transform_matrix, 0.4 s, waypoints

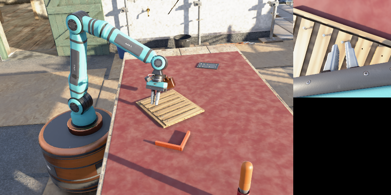R 594 -358 52, -20 -37 -91, -87 49 -1, 15. Base. Camera 611 -1668 832, -4 87 -49, 100 0 -8
matrix: -0.448 -0.871 -0.201 0.594 -0.791 0.491 -0.366 -0.358 0.418 -0.005 -0.909 0.052; gripper: 0.015
base: 0.000 0.000 0.000

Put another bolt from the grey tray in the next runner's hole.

matrix: -0.747 -0.598 -0.291 0.647 -0.556 0.801 -0.219 -0.271 0.364 -0.002 -0.931 0.063
